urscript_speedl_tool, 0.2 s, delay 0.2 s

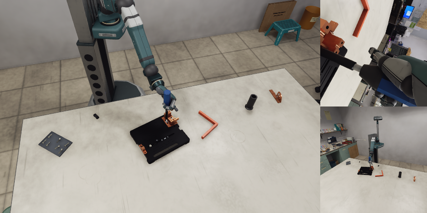R 31 887 702, -18 43 -88, 98 0 -19, 0, tips 66 96 79, 21 35 83, 5 31 73. Base. Camera 1047, 0 76 65, 100 0 0

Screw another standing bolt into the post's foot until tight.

speedl(in_tool([0.009, -0.002, 0.001, 0.00, 0.00, 0.00]), a=5)
rq_move(255)
set_thumb([0.000, 0.000, 0.000])
set_index([0.000, 0.000, 0.000])
set_middle([0.000, 0.000, 0.000])
set_base([0.000, 0.000, 0.00])
